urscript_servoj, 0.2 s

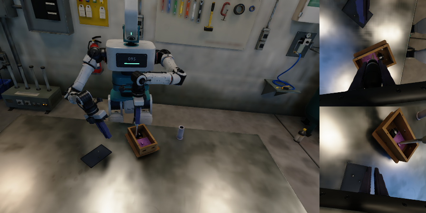R joints 39 28 -26 95 59 -98 71, 525 -158 116, 16 39 -91, 57 71 41, 9. L joints 86 8 -75 73 82 -102 -25, 508 9 213, 0 -1 -100, -100 -3 0, 34. Torso joints 360. Base. Camera 1312 -71 855, -80 20 -56, 19 98 9
servoj([0.6885, 0.4918, -0.4567, 1.6662, 1.0301, -1.7073, 1.2459]) # right
rq_move(236) # right
servoj([1.5003, 0.1367, -1.3021, 1.2659, 1.4318, -1.7887, -0.4389]) # left
rq_move(187) # left
set_torso([0.360])
set_base([0.000, 0.000, 0.0000])

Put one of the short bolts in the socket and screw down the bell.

servoj([0.7416, 0.5015, -0.5314, 1.6073, 1.0338, -1.6956, 0.9894]) # right
servoj([1.4688, 0.1350, -1.3210, 1.2703, 1.4042, -1.7653, -0.4345]) # left
rq_move(207) # left
set_base([0.000, 0.000, -0.0002])
